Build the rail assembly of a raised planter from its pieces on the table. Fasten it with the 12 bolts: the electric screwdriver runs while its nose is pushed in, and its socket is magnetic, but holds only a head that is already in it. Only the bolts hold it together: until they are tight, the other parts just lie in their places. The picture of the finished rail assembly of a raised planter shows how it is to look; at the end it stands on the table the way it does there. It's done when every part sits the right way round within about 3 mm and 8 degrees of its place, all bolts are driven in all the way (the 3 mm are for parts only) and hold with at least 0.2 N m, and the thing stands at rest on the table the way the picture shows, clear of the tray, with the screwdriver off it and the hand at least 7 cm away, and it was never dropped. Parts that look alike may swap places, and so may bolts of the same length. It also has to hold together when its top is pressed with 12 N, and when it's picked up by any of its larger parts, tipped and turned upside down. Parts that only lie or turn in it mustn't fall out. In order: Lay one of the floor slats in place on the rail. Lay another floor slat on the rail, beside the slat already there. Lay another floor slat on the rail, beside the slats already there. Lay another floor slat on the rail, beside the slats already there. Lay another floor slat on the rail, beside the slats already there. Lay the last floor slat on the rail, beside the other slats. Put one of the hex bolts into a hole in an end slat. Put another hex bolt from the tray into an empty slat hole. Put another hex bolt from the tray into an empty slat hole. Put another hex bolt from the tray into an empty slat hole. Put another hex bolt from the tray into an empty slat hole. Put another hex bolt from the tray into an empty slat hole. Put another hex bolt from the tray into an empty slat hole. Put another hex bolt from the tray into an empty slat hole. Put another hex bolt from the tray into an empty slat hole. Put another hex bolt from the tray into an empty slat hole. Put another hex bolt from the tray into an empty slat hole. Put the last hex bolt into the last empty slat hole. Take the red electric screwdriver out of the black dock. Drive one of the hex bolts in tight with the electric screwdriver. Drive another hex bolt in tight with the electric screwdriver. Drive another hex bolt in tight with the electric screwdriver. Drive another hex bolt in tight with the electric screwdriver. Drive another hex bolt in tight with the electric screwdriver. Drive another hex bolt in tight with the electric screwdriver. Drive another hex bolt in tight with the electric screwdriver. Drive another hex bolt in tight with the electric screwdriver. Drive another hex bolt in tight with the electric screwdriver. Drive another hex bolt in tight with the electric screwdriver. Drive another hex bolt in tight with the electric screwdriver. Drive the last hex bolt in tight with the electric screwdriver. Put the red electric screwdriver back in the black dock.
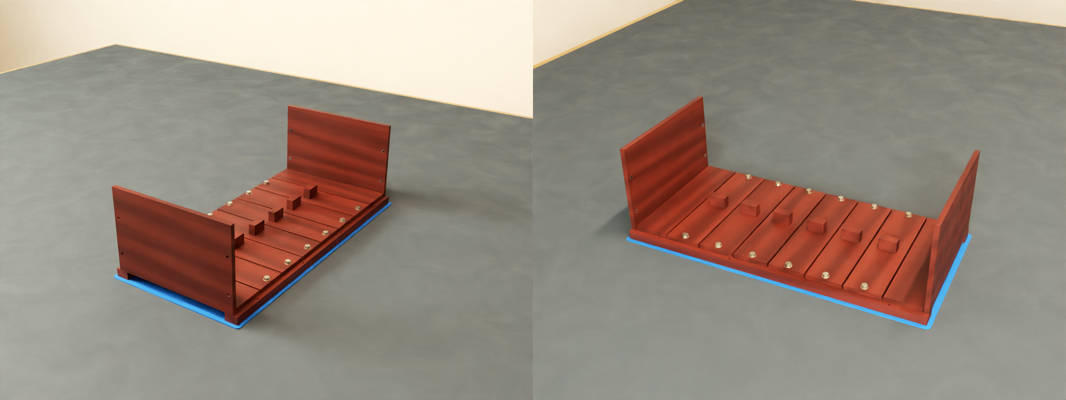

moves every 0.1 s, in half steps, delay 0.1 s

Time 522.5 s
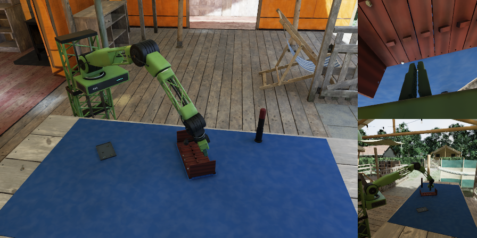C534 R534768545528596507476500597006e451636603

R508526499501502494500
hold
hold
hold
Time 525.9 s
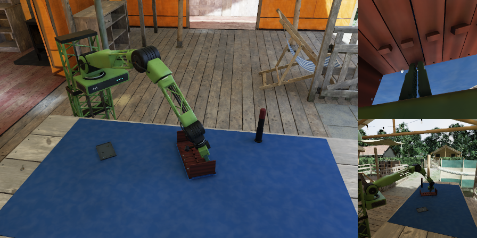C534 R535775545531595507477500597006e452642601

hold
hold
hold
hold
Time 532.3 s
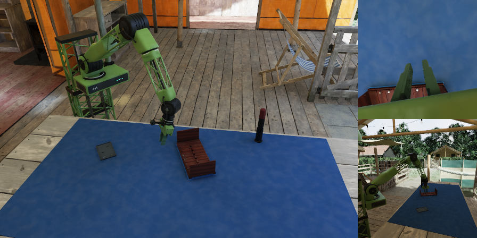C534 R462757564469594487464501593024e437599614

R390498536490496529500
R393498532490496527500
R392498526490496527500
R394502526490494527500
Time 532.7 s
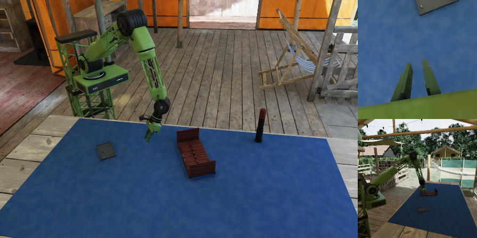C534 R435756571450584478461501592024e436596614

R395504528488494527500
R395508528489496525500
R391514528489496525500
R390520525489496525500
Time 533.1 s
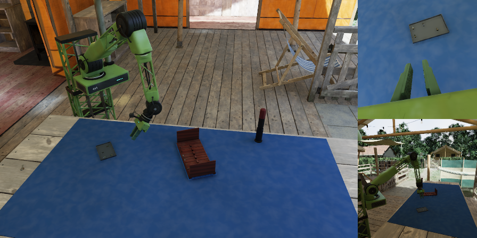C534 R416758576438573470458501591024e436600612

R392526524489496525500
R398530521489496525500
R407532520489496523500
R423534516492496517500
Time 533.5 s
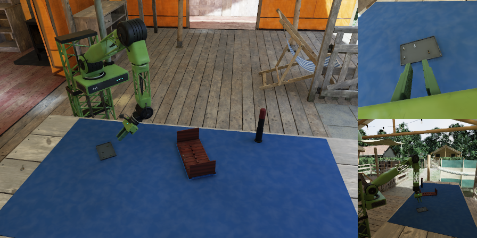C534 R393763581428559462454501589024e437613603

R442534508494498513500
R463528505495498509500
R480524499497498508500
R492514499
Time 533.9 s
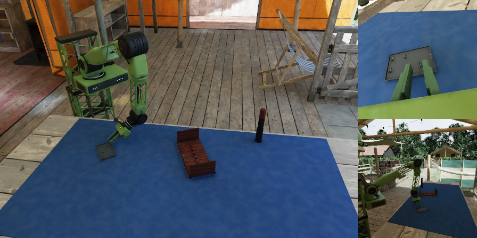C534 R382771583424550458452501588024e438624597

R498506500
hold
hold
hold
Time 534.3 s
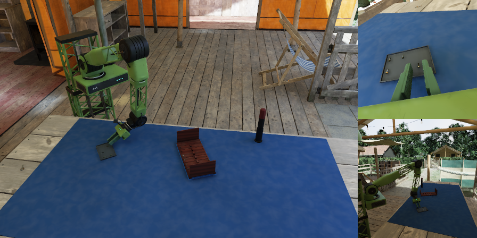C534 R381771582424549458452501588024e438625597

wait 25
R500500500498500500488
R493504495
R483510490
R481512489
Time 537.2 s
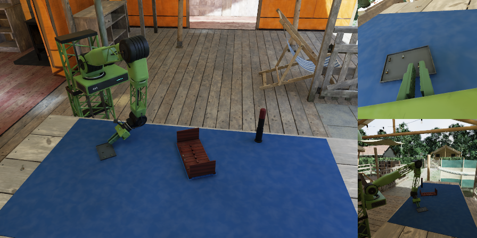C534 R380773581424549458452501588012e437627595

R487512494
R494512497
R498512498
R500510500
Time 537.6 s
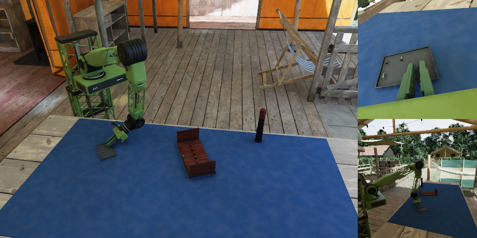C534 R378775580424549458452501588012e436629593

R500508500500500500488
hold
hold
hold
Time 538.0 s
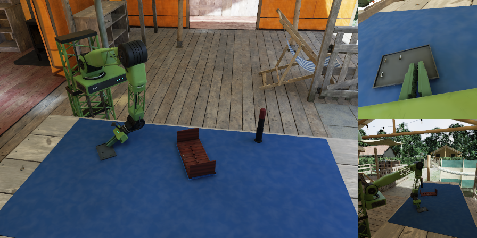C534 R378776580424549458452501588006e437630592

hold
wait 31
R500498500
R504486499503502496500
R516472498503502492500
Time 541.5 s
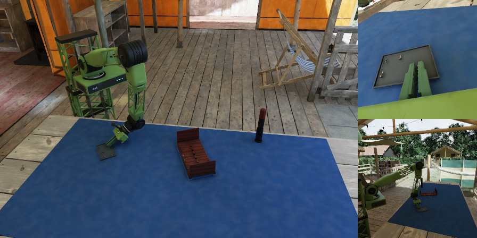C534 R379774580424551459453501588006e436628593

R537458497506502487500
R562456492510504483500
R582458487511504479500
R597466485511504475500
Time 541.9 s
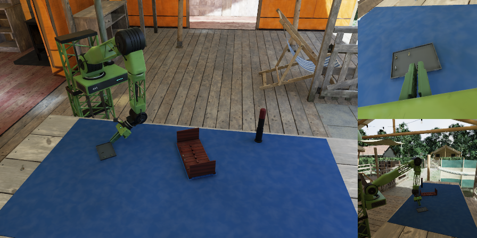C534 R391766579430561464455501589006e434611601

R607472486513506476500
R611476485513506476500
R611478483512504473500
R608480480512504473500
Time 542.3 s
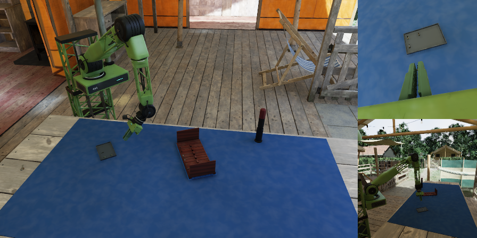C534 R414760575441576472459501591006e433599610

R606486480512504473500
R608490478512506473500
R610494479512506473500
R612498479512504473500
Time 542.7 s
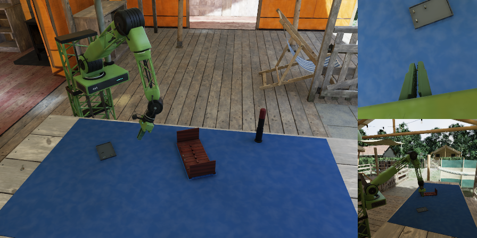C534 R441757570458589483463501593006e434595614

R614498479509504475500
R614498479510506473500
R616502475510506473500
R615504473510504473500
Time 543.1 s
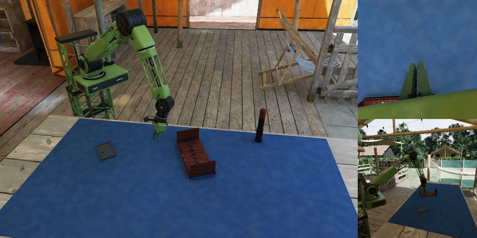C534 R463756566473596490466501594006e436597614

R612504477510504473500
R612502481510504473500
R611502483510506473500
R611506483510506473500
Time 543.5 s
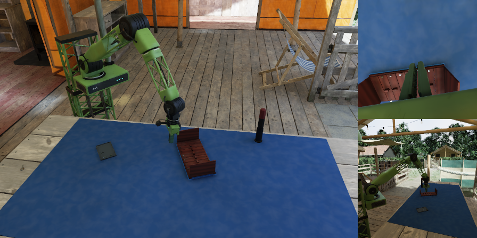C534 R491756561494600498470500595006e440604613

R614508481508506473500
R614514481508504471500
R612520481508504471500
R603528482508506473500
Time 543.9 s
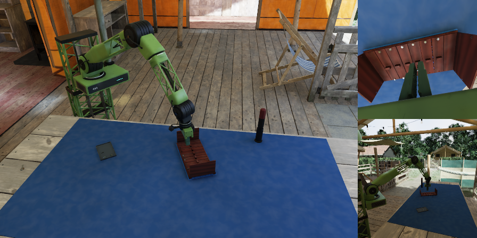C534 R512758557511599503473500596006e445614610

R597536483507506475500
R582542487507504477500
R562544490507504481500
R541542493504502486500
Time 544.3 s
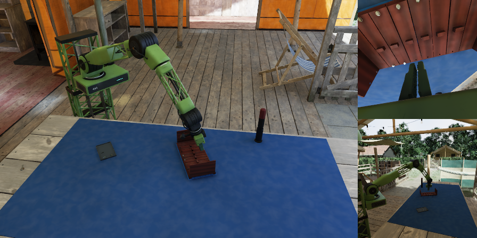C534 R530765554527596507476500597006e450627607

R521536497501502490500
R506526501501502494500
R500512502
hold
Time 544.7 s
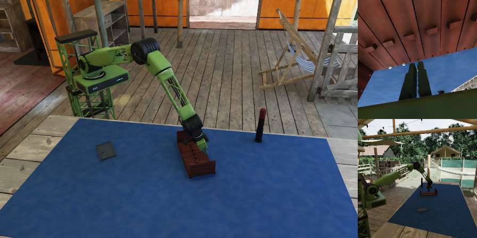C534 R533771554532594508477500597006e451632605

hold
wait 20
R500502500
R498510502
R496520501
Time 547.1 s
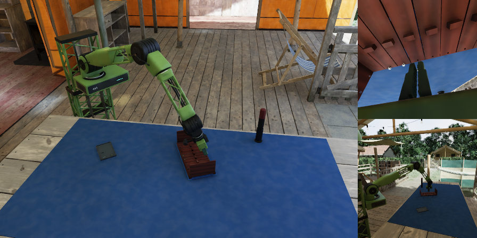C534 R533772554532595508477500597006e452633605

R498520502
R500514500
R500510500
R500508500
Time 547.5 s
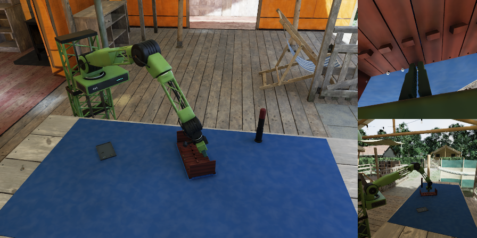C534 R532775554532594508477500597006e452635605

hold
hold
hold
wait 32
R500500500500500500514
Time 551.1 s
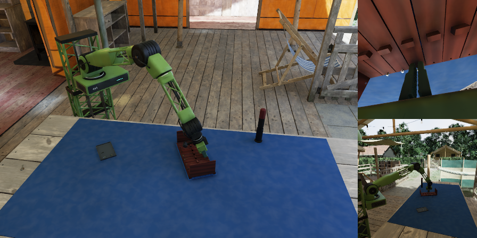C534 R532775554532594508477500597006e452635605

R500500500500500500505
hold
hold
R498496500
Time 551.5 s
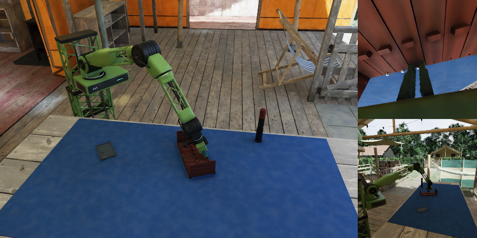C534 R532775554532594508477500597011e452635605

R494484499499498504500
R484470500499498508500
R465458503496498514500
R441454504495496520513
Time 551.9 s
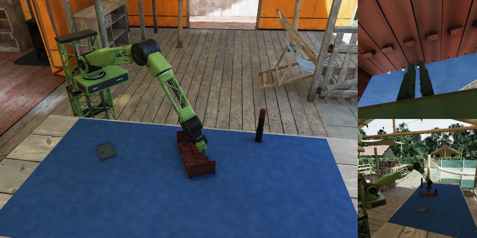C534 R530771554528596507476500597011e451629606

R419458503493494525500
R403468501492494527500
R393474504492494529500
R389478503492494529500
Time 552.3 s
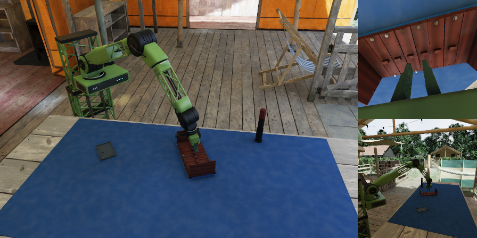C534 R512763555510599503472500596024e446617609

R386480505492494529500
R384482505490494529500
R386488505490494529500
R388492507490494529500
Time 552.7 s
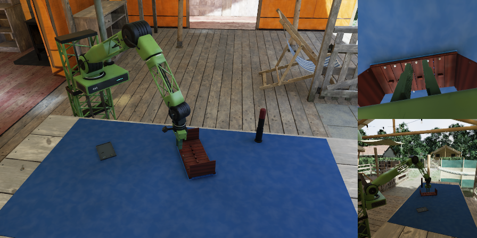C534 R487759556490599496467501595024e440607610

R388492505490494529500
R388488505490494529500
R387490503490494529500
R387492501490494529500
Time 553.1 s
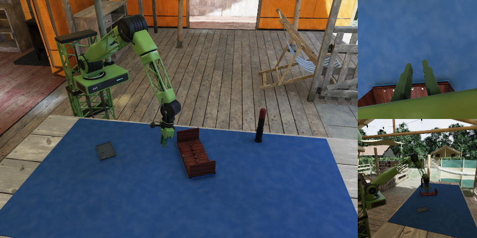C534 R461756557469594487462501593024e436601610

R387498501488496529500
R387502501488496529500
R389504499488494527500
R389504499488494527500
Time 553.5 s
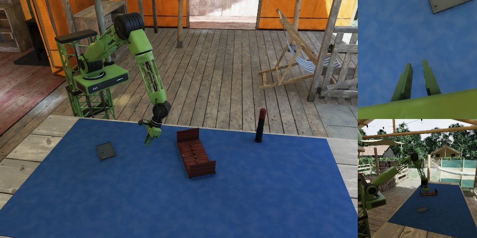C534 R440756557454586479459501591024e432600608

R389506501488494527500
R389506503488494527500
R389508499489494525500
R389514497487496524500
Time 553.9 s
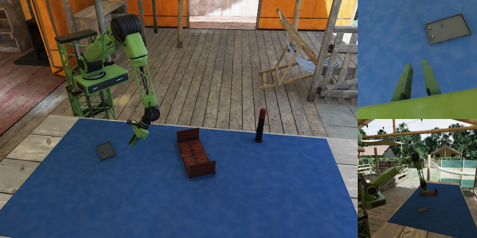C534 R413758557439572468454501589024e428602603

R391520497487496524500
R399524500489494525500
R405528503489496523500
R419530503489496519500
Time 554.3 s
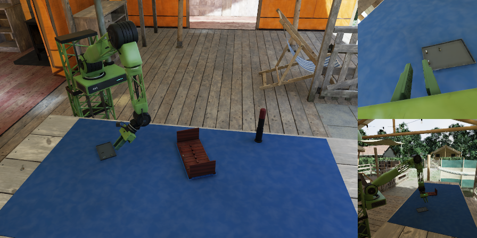C534 R394762557430560461451501587024e425611594

R439532500492496515500
R460528499494498511500
R478526499495500507500
R488518500497500504500
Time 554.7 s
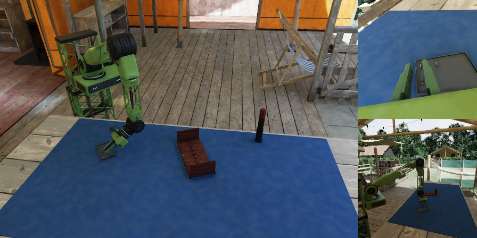C534 R382769557426551456450501586024e425622588

R496508499
hold
R500500500
hold
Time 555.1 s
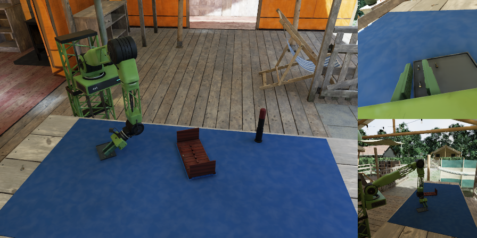C534 R381770557425549456449501586024e425623587

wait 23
R498502498498500500488
R493508495492502497500
R487514492489504494500
R487516492489504494500
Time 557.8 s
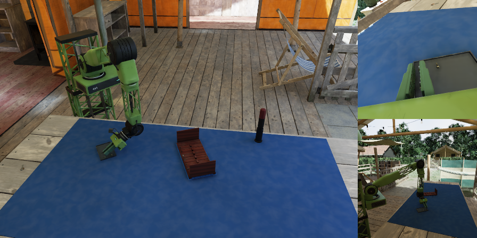C534 R379772555426549454451507587012e424625586

R491516495492502497500
R496514497
R500512498
R502508500
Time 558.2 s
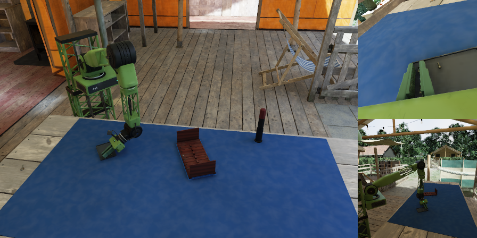C534 R378775555426548454452510587012e424629584

R502506500500500500488
R500504500
hold
hold
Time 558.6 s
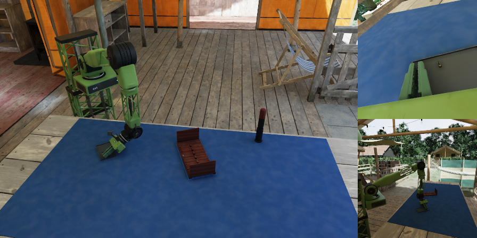C534 R378776555426548453452510587006e424629584

hold
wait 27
R502496500502502498500
R504486501503502496500
R518470500505502491500
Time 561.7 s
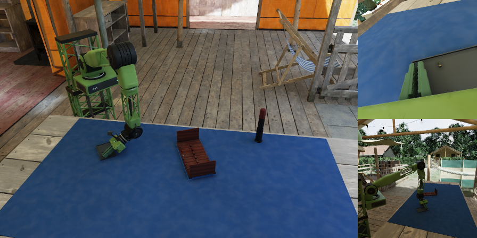C534 R379774555426549454453510588006e424627584

R538458499508502487500
R564456503510504483500
R584464507513504480500
R596468509513504476500
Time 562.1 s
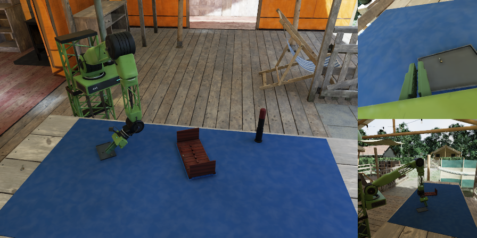C534 R392765555432561460456509589006e424612593

R602472506513506476500
R604476506515506476500
R608480509516504474500
R608484509514504474500
